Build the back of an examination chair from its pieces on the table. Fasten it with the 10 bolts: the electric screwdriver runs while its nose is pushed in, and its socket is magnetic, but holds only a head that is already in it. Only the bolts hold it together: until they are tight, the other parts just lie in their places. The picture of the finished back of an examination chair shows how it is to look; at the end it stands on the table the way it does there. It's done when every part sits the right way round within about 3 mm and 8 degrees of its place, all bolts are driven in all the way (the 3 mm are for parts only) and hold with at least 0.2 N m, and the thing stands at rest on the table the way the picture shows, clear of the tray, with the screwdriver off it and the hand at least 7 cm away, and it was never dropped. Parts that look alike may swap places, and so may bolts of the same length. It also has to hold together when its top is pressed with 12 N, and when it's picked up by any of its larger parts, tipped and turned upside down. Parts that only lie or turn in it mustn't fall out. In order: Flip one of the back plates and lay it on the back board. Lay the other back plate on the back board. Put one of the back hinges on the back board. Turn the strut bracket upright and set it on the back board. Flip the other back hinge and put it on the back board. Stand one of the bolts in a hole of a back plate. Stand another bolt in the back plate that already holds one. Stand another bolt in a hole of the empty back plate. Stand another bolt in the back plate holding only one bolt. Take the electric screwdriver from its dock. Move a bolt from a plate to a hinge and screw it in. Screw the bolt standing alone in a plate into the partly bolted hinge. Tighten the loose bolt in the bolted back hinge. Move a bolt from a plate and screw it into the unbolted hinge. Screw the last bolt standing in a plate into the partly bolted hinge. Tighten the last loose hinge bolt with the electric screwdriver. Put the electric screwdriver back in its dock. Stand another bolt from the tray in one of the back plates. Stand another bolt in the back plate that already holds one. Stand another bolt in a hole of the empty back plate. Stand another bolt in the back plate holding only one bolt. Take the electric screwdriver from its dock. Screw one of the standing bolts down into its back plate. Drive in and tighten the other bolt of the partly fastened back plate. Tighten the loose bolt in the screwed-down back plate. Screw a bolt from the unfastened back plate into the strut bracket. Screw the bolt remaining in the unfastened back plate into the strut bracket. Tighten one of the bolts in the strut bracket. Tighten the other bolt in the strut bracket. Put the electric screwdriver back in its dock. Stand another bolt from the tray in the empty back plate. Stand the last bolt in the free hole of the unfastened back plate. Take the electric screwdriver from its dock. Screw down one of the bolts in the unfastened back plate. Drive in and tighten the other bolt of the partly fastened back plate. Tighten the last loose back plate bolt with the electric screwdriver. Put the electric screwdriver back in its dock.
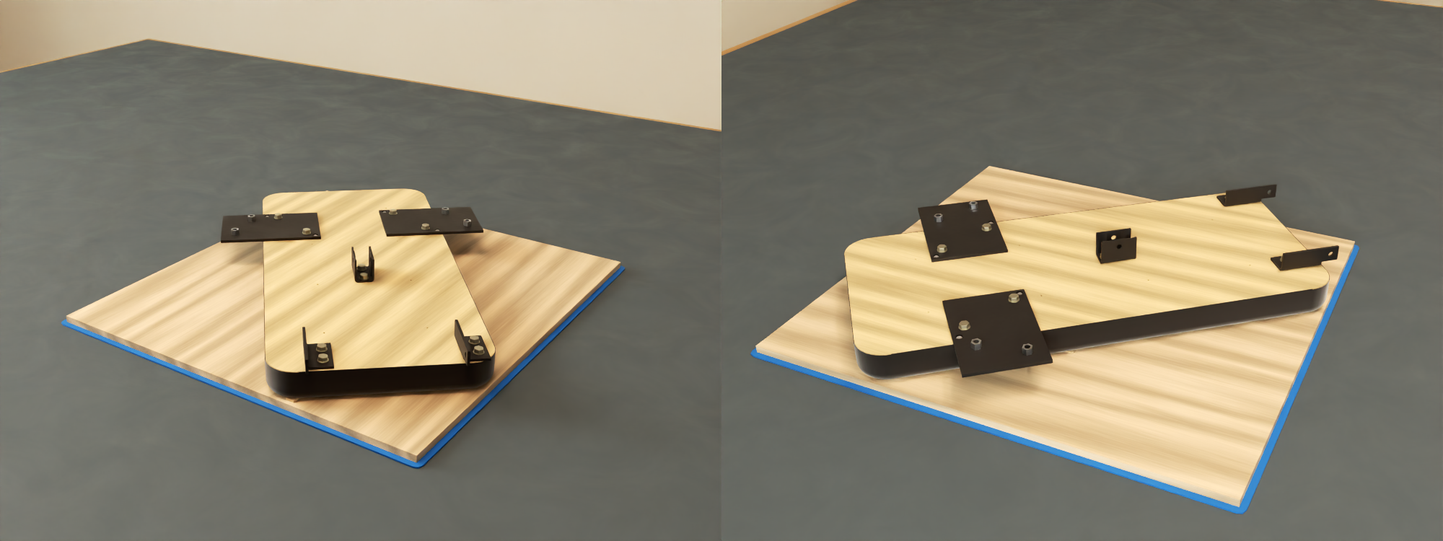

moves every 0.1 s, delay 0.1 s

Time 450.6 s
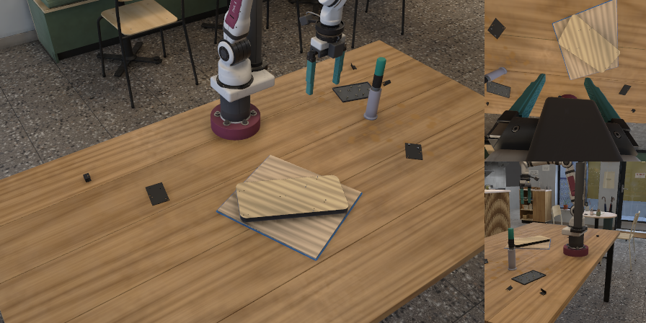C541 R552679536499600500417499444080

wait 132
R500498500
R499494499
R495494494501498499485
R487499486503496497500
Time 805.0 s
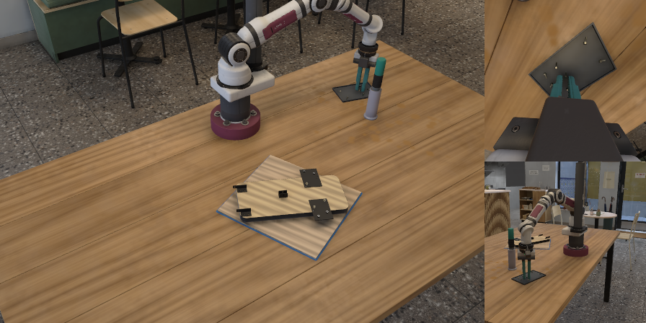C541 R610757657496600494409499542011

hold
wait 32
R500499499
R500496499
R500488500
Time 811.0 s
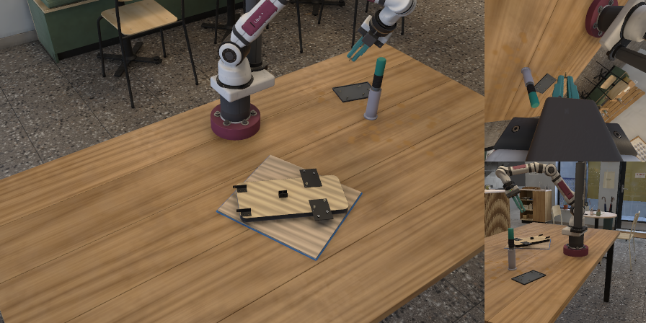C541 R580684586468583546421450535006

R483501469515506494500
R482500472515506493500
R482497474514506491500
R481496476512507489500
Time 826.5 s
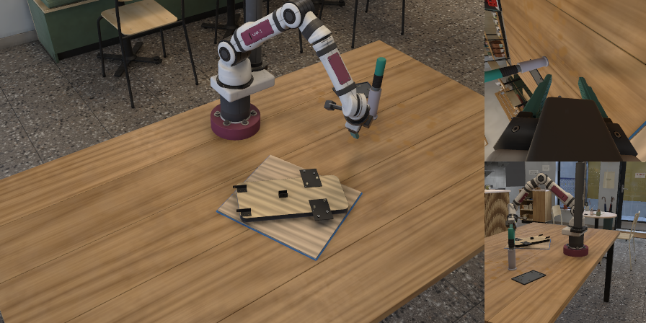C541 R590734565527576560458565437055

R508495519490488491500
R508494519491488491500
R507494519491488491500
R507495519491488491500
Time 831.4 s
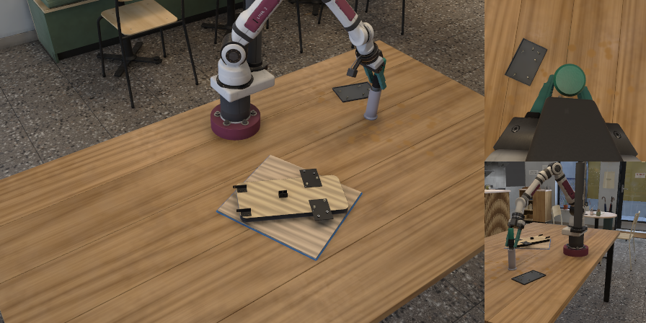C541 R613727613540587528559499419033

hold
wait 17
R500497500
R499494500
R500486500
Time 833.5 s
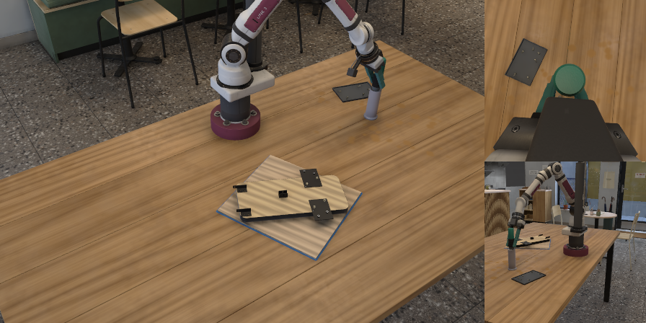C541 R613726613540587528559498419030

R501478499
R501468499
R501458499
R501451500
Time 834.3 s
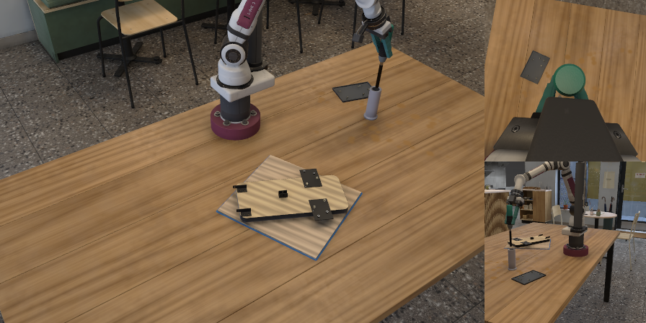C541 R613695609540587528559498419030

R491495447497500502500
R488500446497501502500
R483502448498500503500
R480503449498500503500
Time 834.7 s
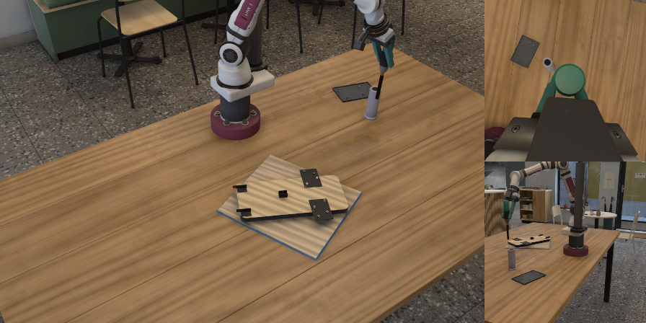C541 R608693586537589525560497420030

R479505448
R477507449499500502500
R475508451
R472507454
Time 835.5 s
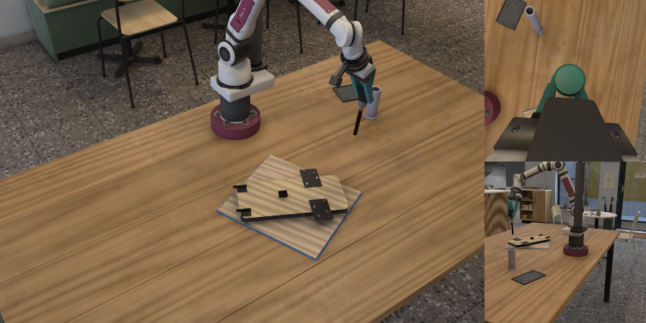C541 R586697548535591525560499420030

R461510465501500499500
R460511468501500498500
R460512472501500498500
R465513478501500498500
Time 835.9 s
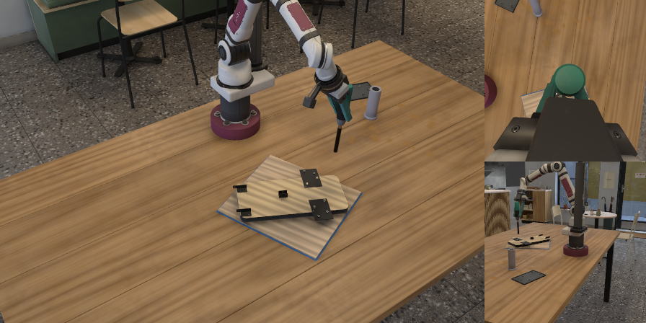C541 R567702531538589527560499420030

R472514483501500498500
R480514488
R489512494
R495508498500501500500
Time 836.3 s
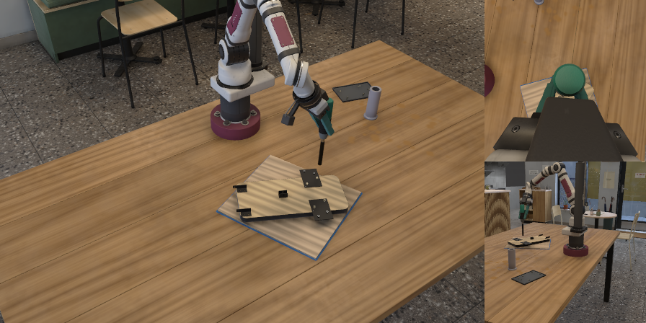C541 R557707525540587528560499420030

hold
R500500500500500500500
hold
hold
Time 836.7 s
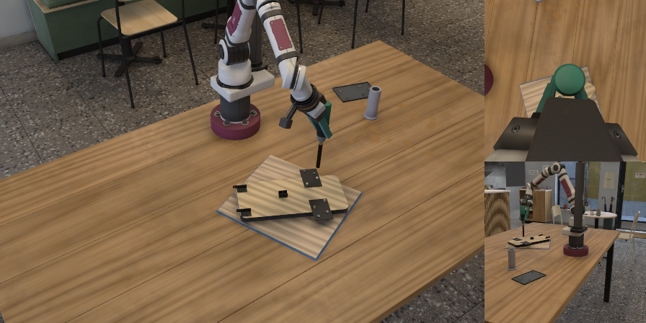C541 R555709525540587528559499419030

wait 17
R500502499
R500506499
R500510500
R501513500
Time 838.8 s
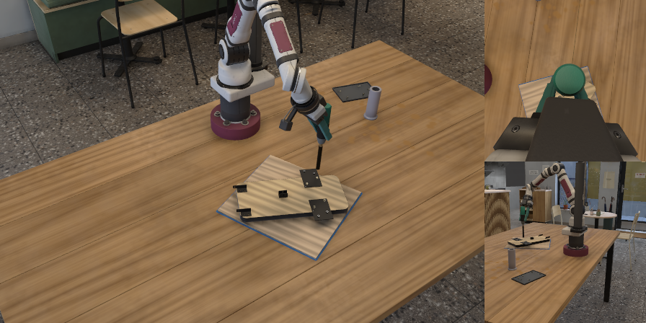C541 R555711524540587528559499419030

R501513500
R500511500
R500509500
R500507500
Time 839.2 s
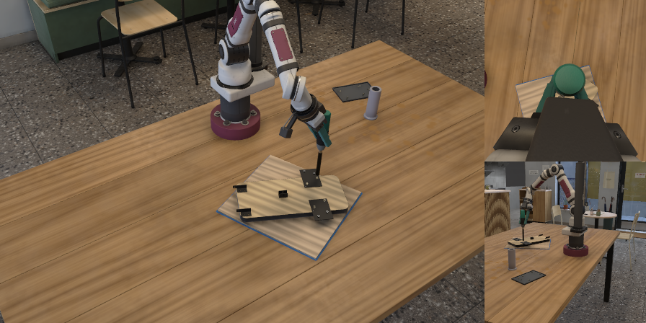C541 R556716525540587528559499419030

R500505500
R500504500
R500503500
R499501499
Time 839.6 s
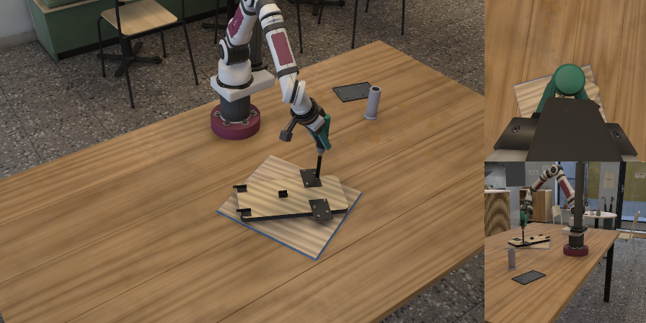C541 R556719525540587528559499419030

R498500499
R498500500
R498500502
R500500503
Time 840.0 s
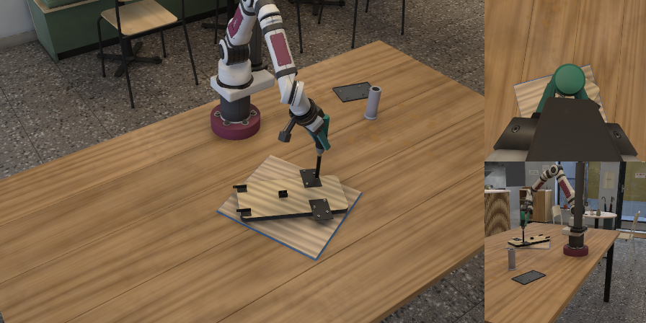C541 R555719525541587528559498419030

R502500503
R503500501
R503499499
R502499497
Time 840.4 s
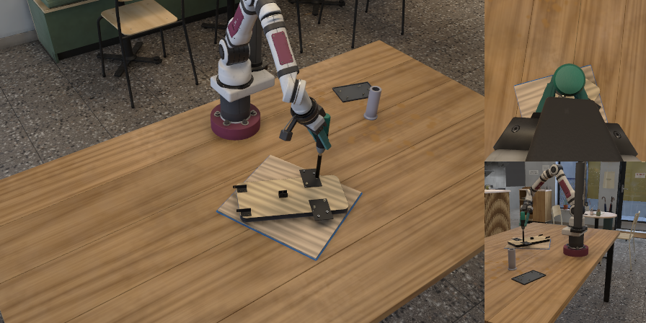C541 R556720525540588528559499419030

R500500497500500499500
R498500498
hold
R499500501
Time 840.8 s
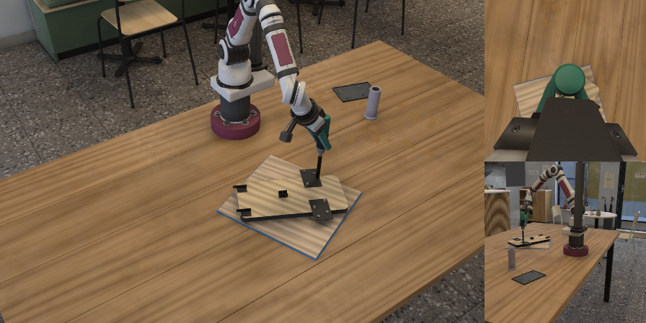C541 R556720524540587528559499419030

R500500502
hold
hold
hold
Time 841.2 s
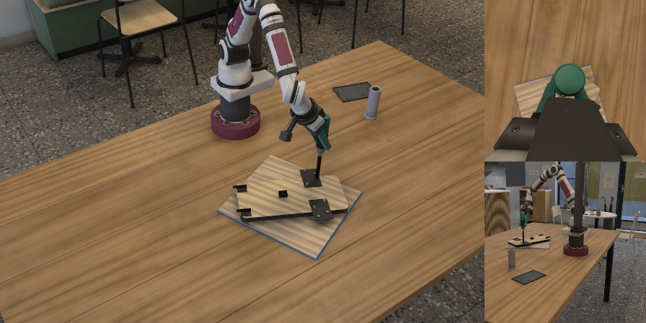C541 R556720525540587528559499419030

hold
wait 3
R500495501
R500491501
R501488501
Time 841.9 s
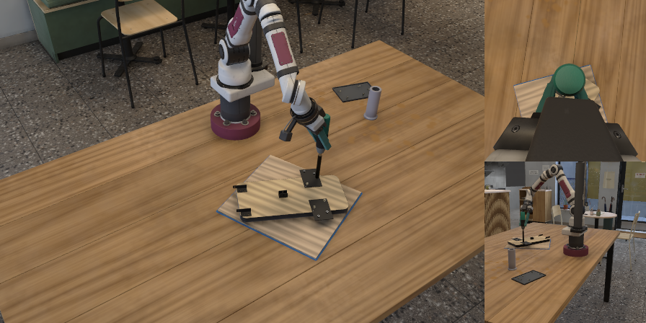C541 R556720525540587528559499419030

R501487500
R500489500
R500492500
R500496499
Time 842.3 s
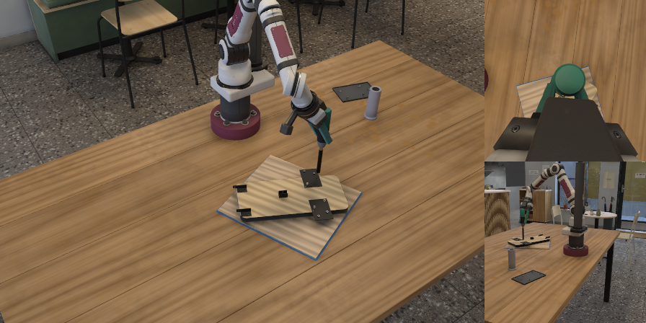C541 R556715525540587528559498419030

hold
hold
hold
hold
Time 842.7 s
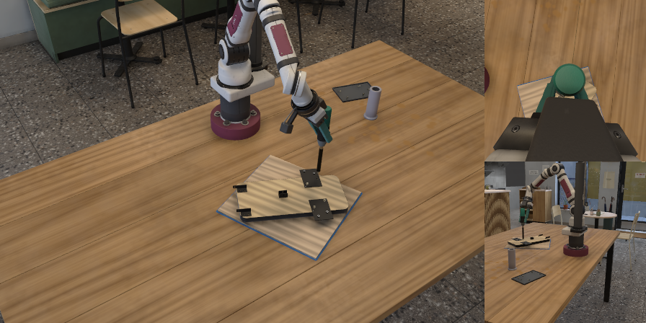C541 R556713525540587528559498419030

hold
hold
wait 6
R499497499
R497493497
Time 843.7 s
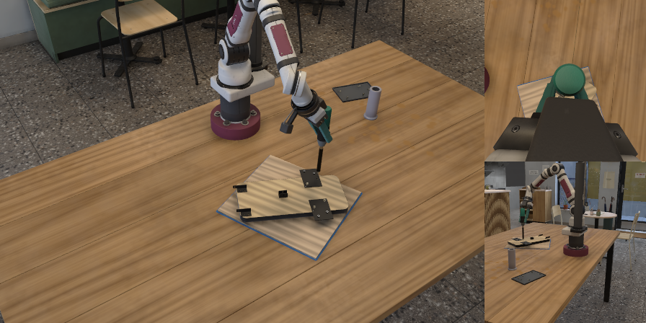C541 R556713525540587528559498419030

R490492494500502500500
R482495490500504500500
R473498487500506500500
R464500485500508501500
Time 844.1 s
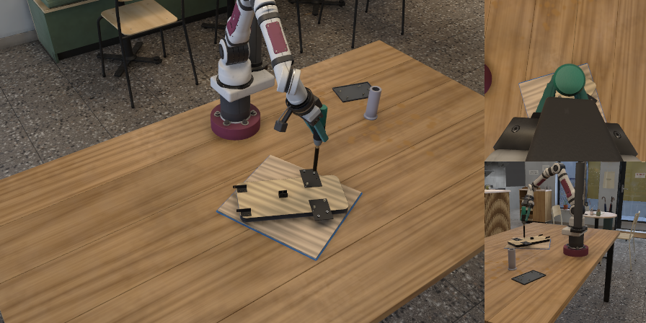C541 R553711523541587527557498418030

R456501484500509501500
R451501484500510501500
R449501486500510501500
R449502489500510501500
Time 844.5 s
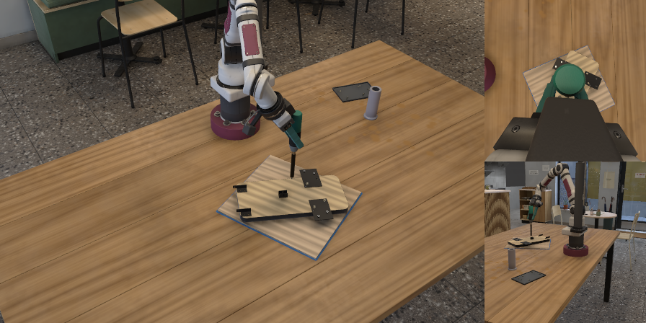C541 R533711516545587521545498411030

R451503493500510501500
R454503495500509501500
R460505498500508501500
R468509500500506501500
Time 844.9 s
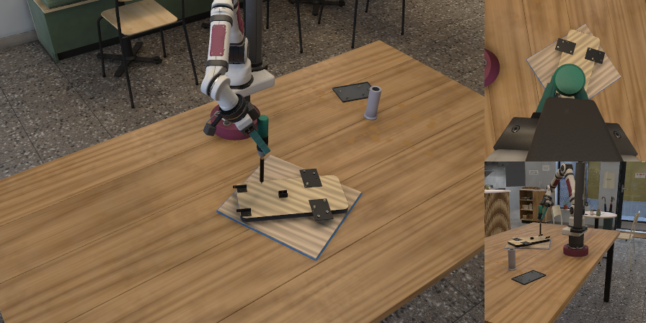C541 R511712512548587514531498405030

R479512501500504501500
R490511501500502501500
R497507501
R499503500
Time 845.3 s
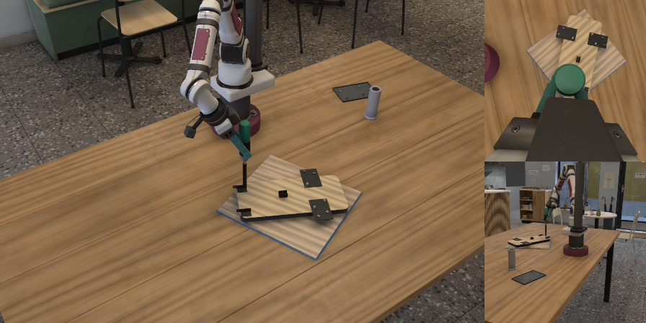C541 R502717513548587510524498403030

hold
hold
hold
hold
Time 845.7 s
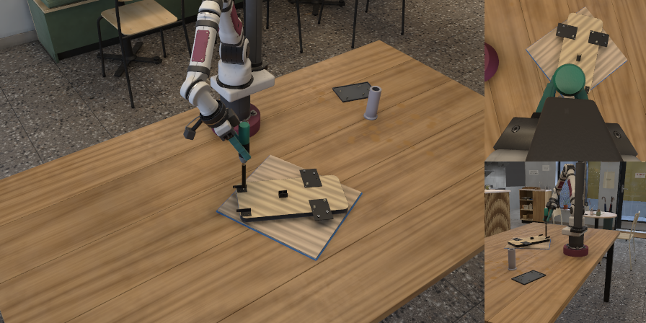C541 R501718513548587510524498403030

hold
hold
hold
hold
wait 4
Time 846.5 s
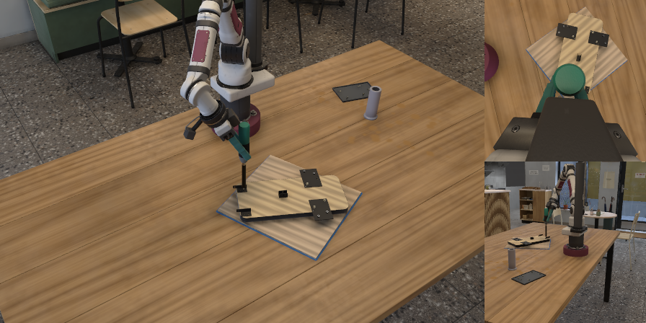C541 R501718513548587510524498403030

hold
hold
hold
hold
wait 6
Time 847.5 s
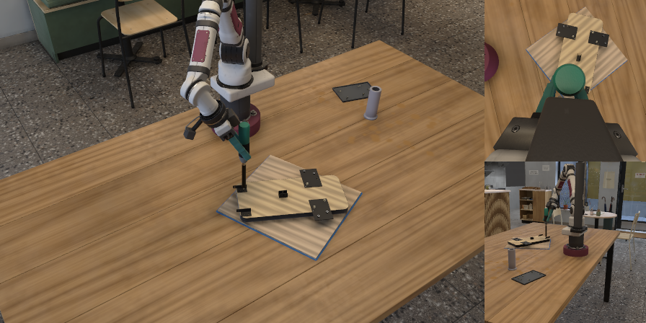C541 R501718513548587510524498403030

hold
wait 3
R500500500
R500502500
hold
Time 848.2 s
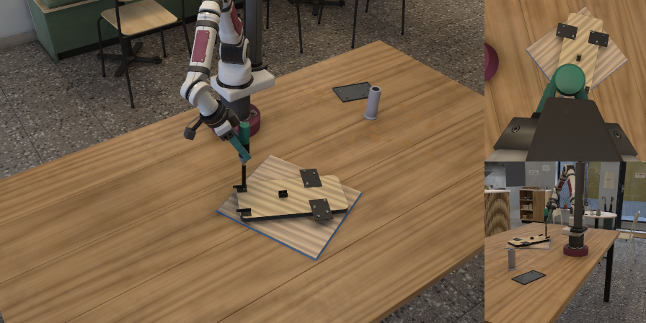C541 R502718513548587510524498403030

R500501499
R500501499
R500501500
R500501500
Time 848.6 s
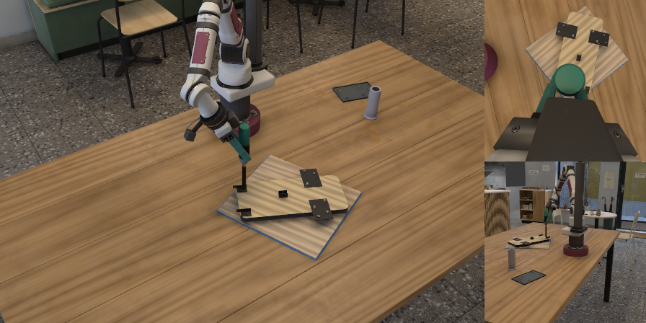C541 R502719513548587510524498403030

hold
R500502500
hold
hold
hold
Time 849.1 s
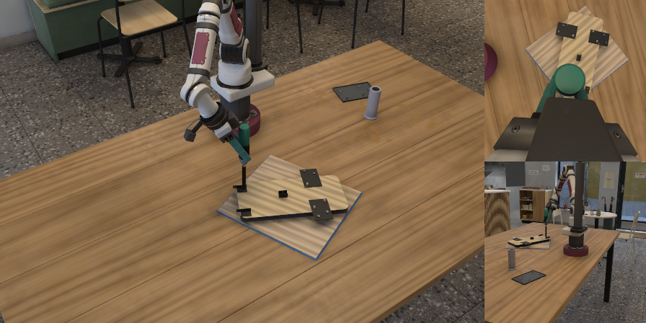C541 R502719512548587510524498403030

hold
hold
hold
R500500500
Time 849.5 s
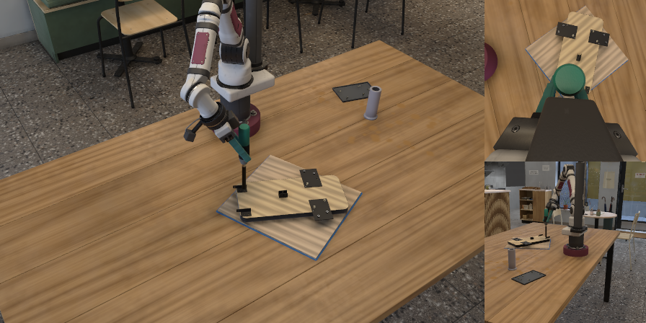C541 R502719512548587510524498403030

R499499500
hold
R500499501
R501499501
R502500501
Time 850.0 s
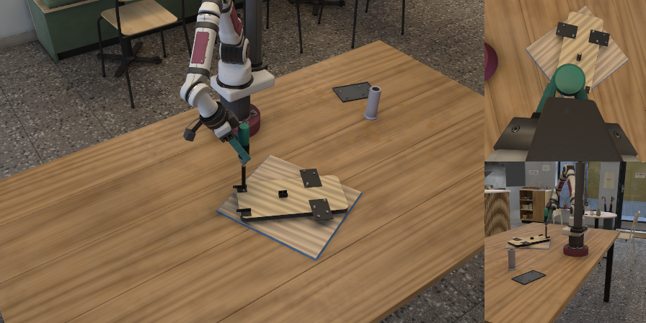C541 R501719513548587510524498403030

R502500500
R502500499
R500499498
R499499498500500499500
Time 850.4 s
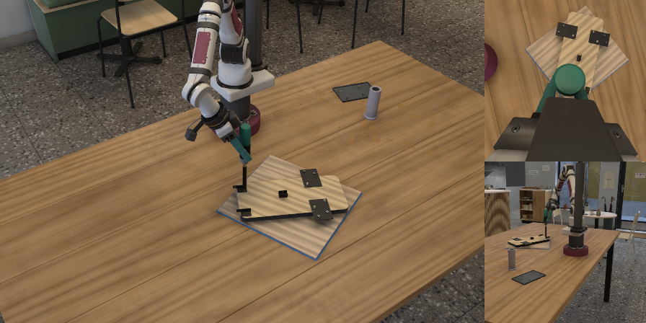C541 R502719513547588511524499403030

R498500499
R498500500
R499500501
R500500502
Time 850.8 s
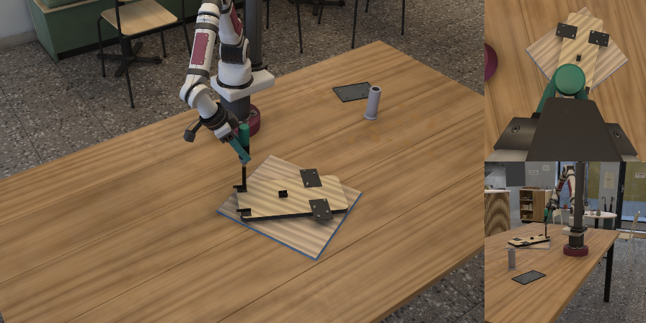C541 R501719512548587511524499403030

hold
R501500500
hold
hold
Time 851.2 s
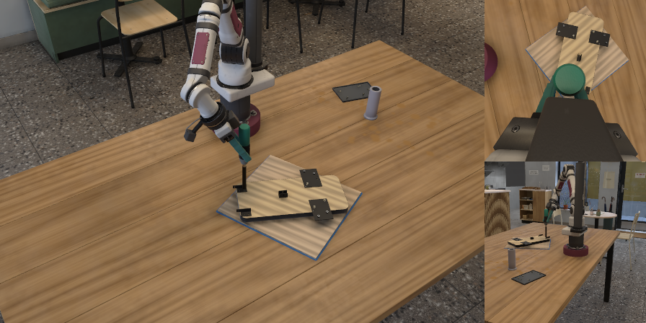C541 R502719513548587511524498403030

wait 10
R499500500
R500501500
hold
R500500499
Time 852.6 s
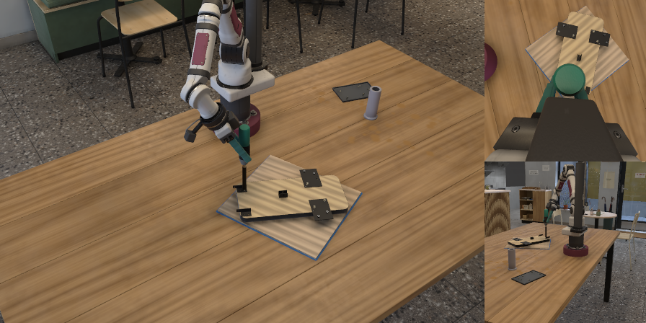C541 R502720513548587511524498403030

R498500499
hold
R498499501
R499499502
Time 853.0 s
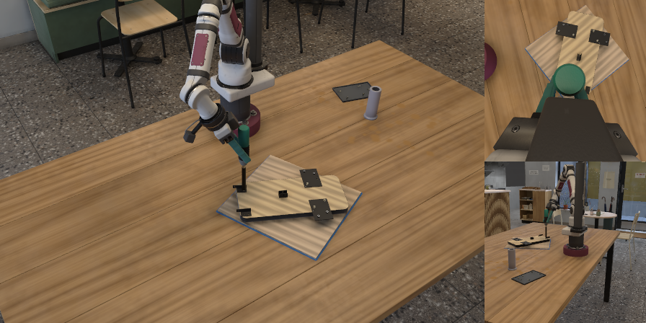C541 R501720513548587511524498403030

R501500502
hold
R501500499
R501500498
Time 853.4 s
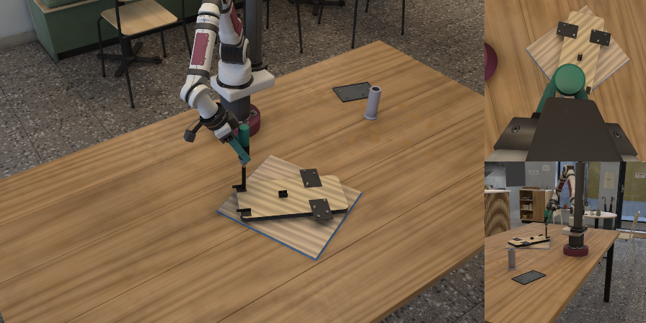C541 R501720513548587510524498403030

R501500498
R500500498
R499500499
hold
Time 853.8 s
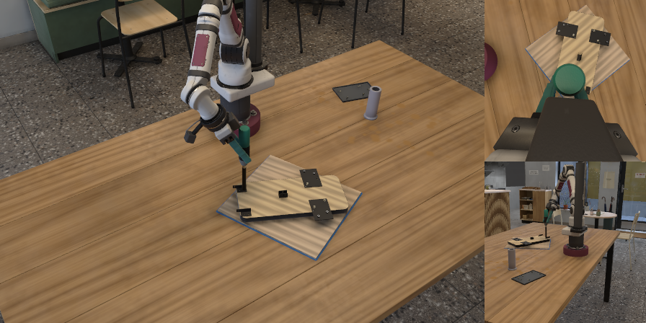C541 R502720513548587511524499403030

R500501501
hold
hold
hold
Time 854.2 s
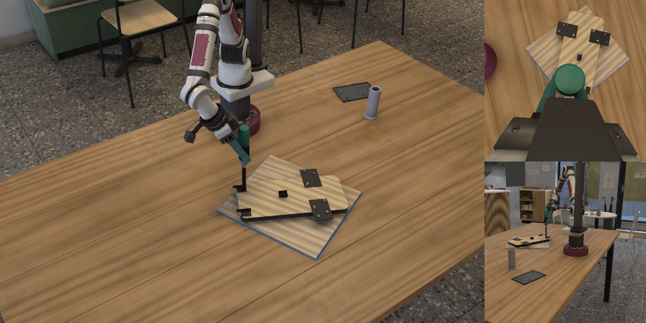C541 R501720513548587511524499403030

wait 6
R500502500
R500503500
R500504500
R500504500
hold
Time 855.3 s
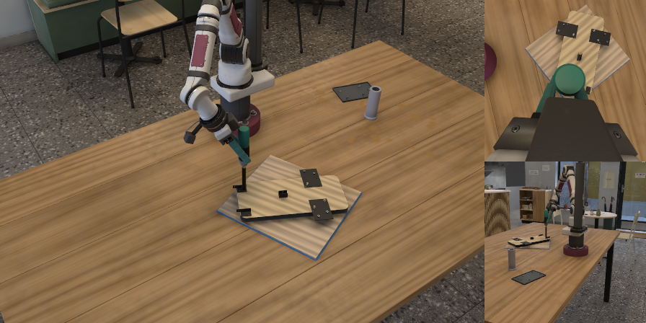C541 R501721513548587511524499403030

hold
hold
hold
hold
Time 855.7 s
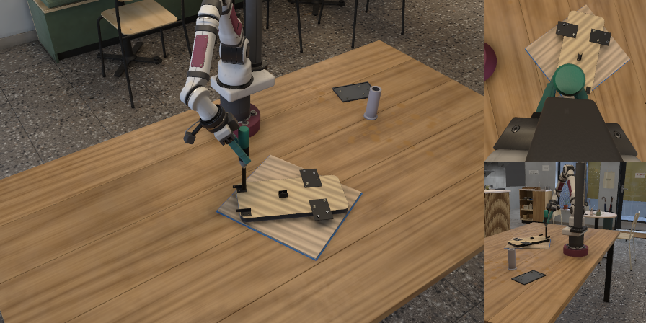C541 R501721513548587511524499403030

hold
hold
hold
hold
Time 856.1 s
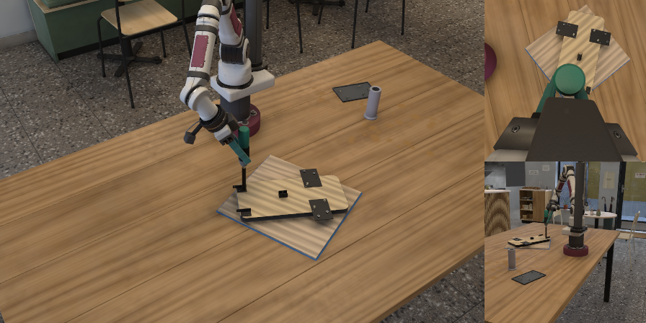C541 R501721513548587511524499403030

hold
hold
hold
R501501500
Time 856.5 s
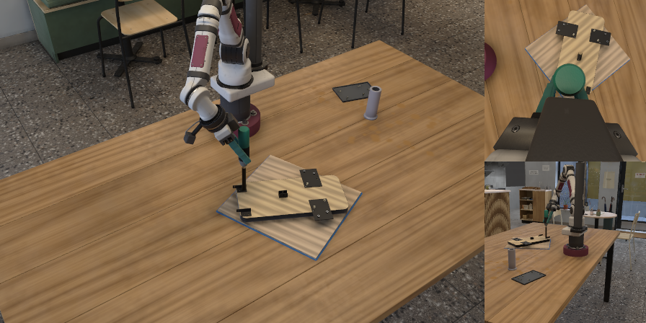C541 R501721513548587511524499403030

R501499500
R501498500
hold
hold
